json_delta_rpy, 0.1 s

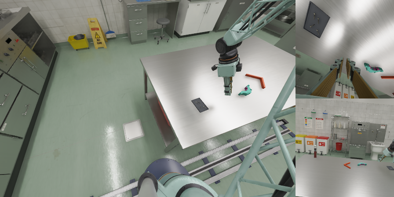R 737 70 110, 2 -53 -85, 100 1 3, 14. Base. Head 38 56. Camera 36 254 666, 44 35 -83, 62 -79 0

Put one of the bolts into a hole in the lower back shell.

{"arm": {"position": {"x": -18.7, "y": 11.4, "z": -0.1}, "rotation": {"roll": -2.8, "pitch": 0.1, "yaw": 1.1}, "grip": 0.07}}
